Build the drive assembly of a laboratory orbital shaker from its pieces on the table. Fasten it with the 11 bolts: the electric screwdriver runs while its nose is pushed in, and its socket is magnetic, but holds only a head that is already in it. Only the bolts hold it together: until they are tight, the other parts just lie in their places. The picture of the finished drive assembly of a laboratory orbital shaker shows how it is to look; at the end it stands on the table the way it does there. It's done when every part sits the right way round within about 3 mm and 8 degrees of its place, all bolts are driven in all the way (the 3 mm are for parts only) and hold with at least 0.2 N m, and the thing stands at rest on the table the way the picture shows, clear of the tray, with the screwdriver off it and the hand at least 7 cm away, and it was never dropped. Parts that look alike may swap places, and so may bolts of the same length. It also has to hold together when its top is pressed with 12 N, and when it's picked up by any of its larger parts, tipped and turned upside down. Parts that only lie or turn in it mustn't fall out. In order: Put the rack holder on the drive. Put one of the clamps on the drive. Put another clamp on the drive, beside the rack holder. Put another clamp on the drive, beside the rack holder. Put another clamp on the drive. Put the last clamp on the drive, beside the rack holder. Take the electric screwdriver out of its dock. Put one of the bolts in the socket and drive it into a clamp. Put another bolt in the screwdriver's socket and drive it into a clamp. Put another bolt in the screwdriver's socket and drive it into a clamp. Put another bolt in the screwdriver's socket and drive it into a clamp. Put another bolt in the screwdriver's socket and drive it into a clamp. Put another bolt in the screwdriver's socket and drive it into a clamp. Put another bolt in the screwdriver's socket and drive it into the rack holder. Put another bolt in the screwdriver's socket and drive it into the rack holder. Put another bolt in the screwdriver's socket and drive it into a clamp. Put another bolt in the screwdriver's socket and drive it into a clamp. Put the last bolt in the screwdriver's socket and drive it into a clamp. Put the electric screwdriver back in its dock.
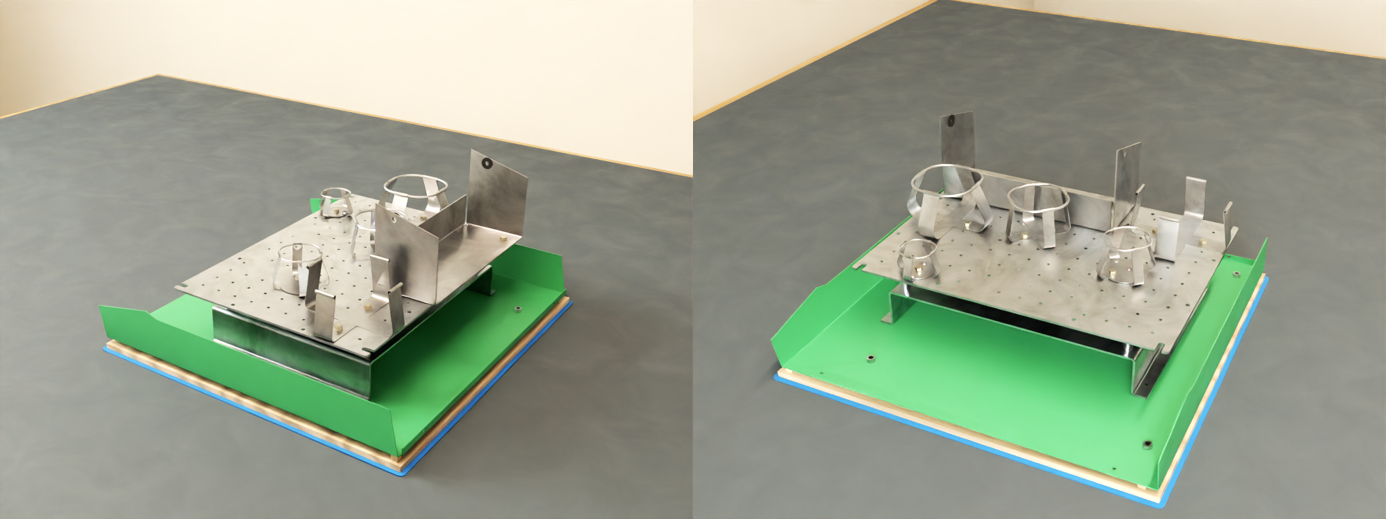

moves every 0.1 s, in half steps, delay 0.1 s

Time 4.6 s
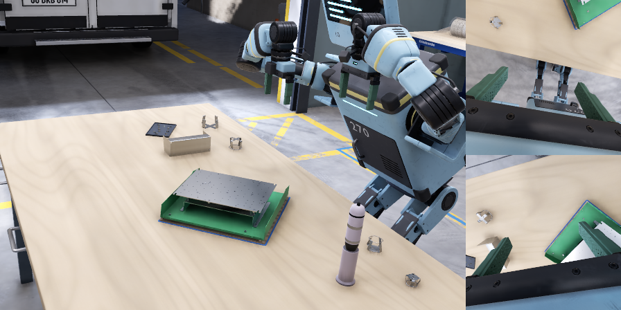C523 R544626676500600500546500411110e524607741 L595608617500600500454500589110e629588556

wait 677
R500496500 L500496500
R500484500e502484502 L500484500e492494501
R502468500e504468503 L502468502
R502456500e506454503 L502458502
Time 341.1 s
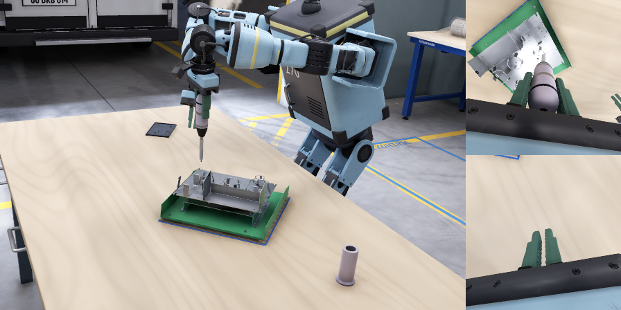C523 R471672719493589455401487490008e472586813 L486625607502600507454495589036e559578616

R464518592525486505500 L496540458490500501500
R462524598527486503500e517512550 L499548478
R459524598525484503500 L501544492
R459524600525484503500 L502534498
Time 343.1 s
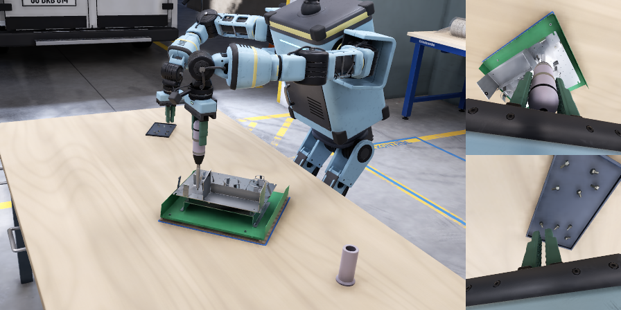C523 R445690782496600505412499453008e481594835 L485638598502600501454500589036e559584615

hold
hold
hold
hold
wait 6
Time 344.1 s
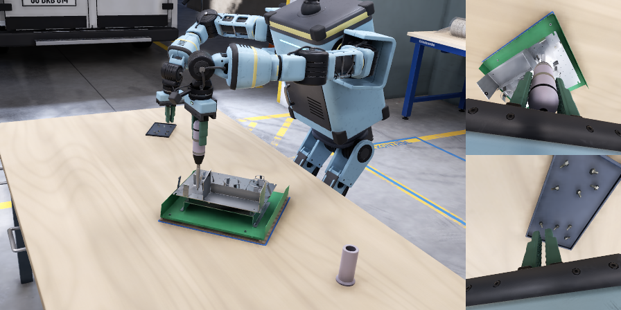C523 R445690781496600505412499453008e481594835 L485638598502600501454500589036e559584615

hold
hold
hold
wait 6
R500508500500496500500 L500500500
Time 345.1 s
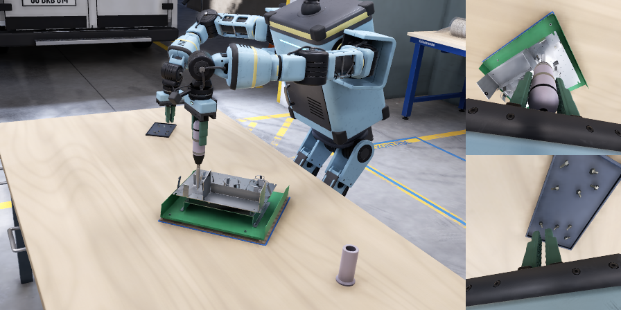C523 R445690781496600505412499453008e481594835 L485638598502600501454500589036e559584615

R500514500500494500500 L500502498
R500516500500494500500 L500504498
R500514500
R500512502500498500500 L500500502
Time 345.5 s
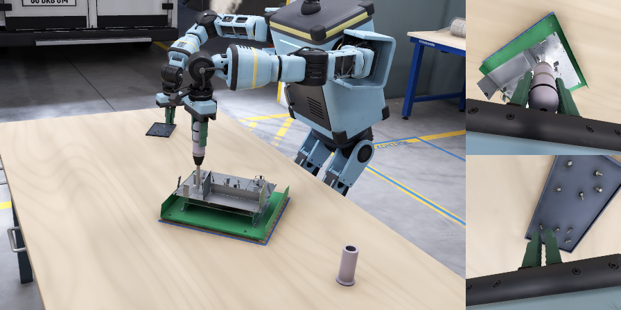C523 R445693781496600505413499450008e480596834 L485639598502600501454500589036e559584615

R500510500500498500503 L500500502
R502506500500500500503 L500502500
hold
R500500502500500500496 L502500500
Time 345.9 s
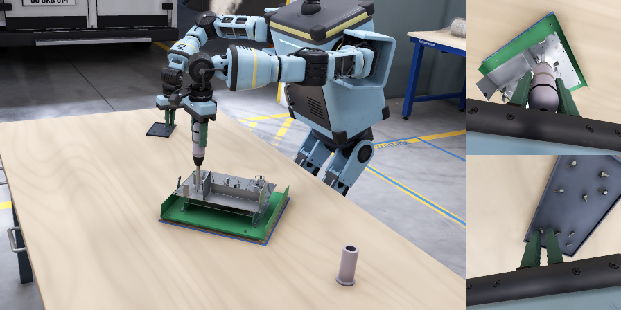C523 R445694781496600505414499450011e480596833 L485640598502600501454500589036e559585615

R500500500 L502500502
R502500498
R503500494
R503502496
